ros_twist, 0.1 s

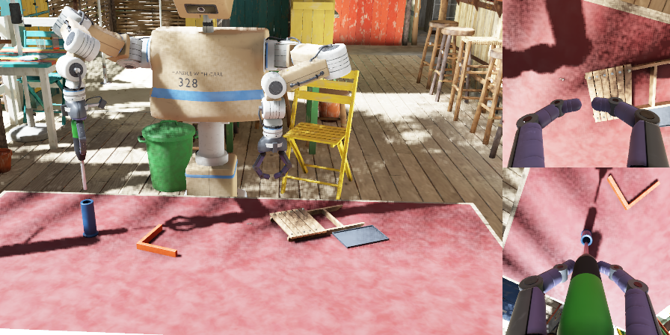R 471 -325 289, 0 0 -100, 87 50 0, 28, tips 0 -23 145, 0 22 146. L 345 236 151, 0 0 -100, -26 97 0, 12, tips 0 15 130, 0 -14 130. Base. Camera 1934 255 828, -93 -5 -37, -6 100 0

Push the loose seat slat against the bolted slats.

right_twist: {linear: {x: 0.002, y: -0.004, z: -0.130}, angular: {x: 0.00, y: 0.00, z: 0.00}}
right_gripper: {position: 0.013}
right_thumb: {thumb_x: 0.000, thumb_y: 0.000, thumb_z: 0.000}
right_index: {index_x: 0.000, index_y: 0.000, index_z: 0.000}
left_twist: {linear: {x: 0.000, y: 0.000, z: 0.000}, angular: {x: 0.00, y: 0.00, z: 0.00}}
left_gripper: {position: 0.012}
left_thumb: {thumb_x: 0.000, thumb_y: 0.000, thumb_z: 0.000}
left_index: {index_x: 0.000, index_y: 0.000, index_z: 0.000}
cmd_vel: {linear: {x: 0.000, y: 0.000}, angular: {z: 0.00}}
